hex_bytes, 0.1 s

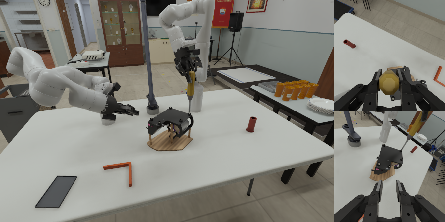R -156 356 631, 59 59 55, 80 -32 -51, 30. L 118 266 818, 36 86 -35, -71 1 -70, 32. Camera 1410, -1 49 87, 100 1 0

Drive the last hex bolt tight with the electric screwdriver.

800800800800800800A5D7F280181E800800800BD9
